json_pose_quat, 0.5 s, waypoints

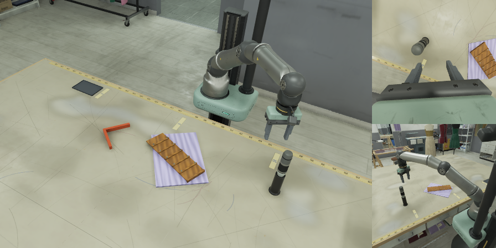R 532 433 282, 0 0 -100, 50 -87 0, 62. Base. Camera 1445 500 1030, -69 -33 -65, -47 88 5
{"arm": {"position": [0.532, 0.433, 0.282], "rotation": [0.000, 0.966, 0.258, -0.001], "gripper": 0.062}, "base": [0.000, 0.000, 0.000]}

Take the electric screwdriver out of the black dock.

{"arm": {"position": [0.532, 0.432, 0.282]}, "base": [0.001, 0.058, 0.000]}
